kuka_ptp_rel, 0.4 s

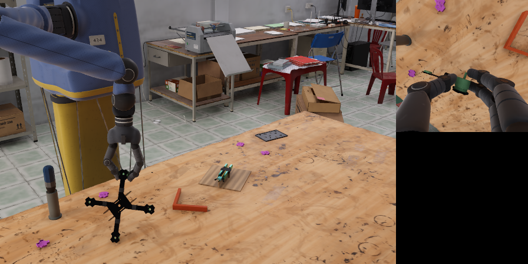R joints 103 42 -120 119 -72 -9 109, 661 -260 192, 8 -11 -99, 56 83 -5, 19, tips 0 -21 176, 15 20 177, -15 20 178. Torso joints 796. Base. Camera 1829 -928 893, -70 60 -38, 65 76 0

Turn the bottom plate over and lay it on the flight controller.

PTP_REL {A1 -5.46, A2 -4.02, A3 -0.34, A4 -1.02, A5 2.01, A6 -1.34, A7 3.30}
GRIP(13.3)
SET_index({index_x 0.0, index_y -2.1, index_z -0.8})
SET_torso({t1 6.9})
